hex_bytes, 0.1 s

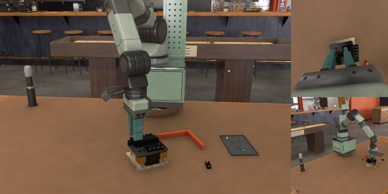R -32 394 808, 0 100 0, -38 0 93, 28. Camera 502, 0 32 95, 100 0 0

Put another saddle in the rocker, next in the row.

7DE7BA8507FB8067EACDF
